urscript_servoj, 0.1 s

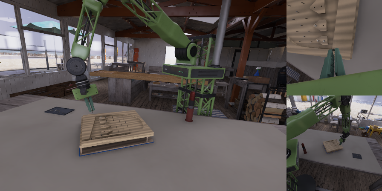R joints -14 60 103 16 31 -103, 778 210 84, -24 8 -97, 95 21 -22, 6. Torso joints 816. Base. Camera 802 958 379, -37 -89 -26, -93 37 5
servoj([-0.2374, 1.0430, 1.8002, 0.2769, 0.5400, -1.7916])
rq_move(241)
set_torso([0.816])
set_base([0.000, 0.000, 0.0000])

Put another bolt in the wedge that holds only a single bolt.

servoj([-0.2482, 1.0444, 1.8352, 0.5214, 0.5256, -2.1176])
rq_move(255)
